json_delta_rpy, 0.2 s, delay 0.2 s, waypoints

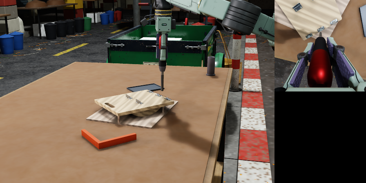R 692 91 207, 2 0 -100, 31 -95 0, 29. Base. Camera 386 1511 483, 27 -92 -28, -96 -27 -2

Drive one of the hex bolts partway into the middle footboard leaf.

{"arm": {"position": {"x": -5.4, "y": -1.4, "z": 0.2}, "rotation": {"roll": 0.1, "pitch": 0.3, "yaw": 0.1}, "grip": 0.12}, "base": {"forward": 0.0, "left": -0.3, "turn_left": 0.0}}
